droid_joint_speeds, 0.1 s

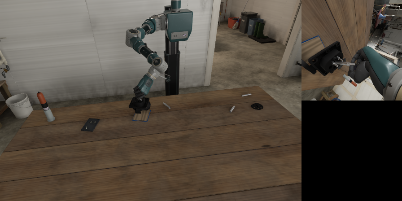R joints 87 36 -104 64 47 -86 25, 655 -373 193, -38 -71 -59, 92 -23 -31, 0, tips 17 36 106, 19 56 107, 6 45 63, -10 43 56, -22 42 51. Torso joints 715. Base. Camera 1581 -350 761, -83 6 -56, 11 99 -6

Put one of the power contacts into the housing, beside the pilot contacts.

[0.00, 0.05, -0.01, 0.15, -0.11, -0.01, 0.16, 0.99, 0.000, 0.000, 0.000, 0.000, 0.000, 0.000, 0.000, 0.000, 0.000, 0.000, 0.000, 0.000, 0.000, 0.000, 0.000, 0.000, 0.000, 0.000, 0.00]
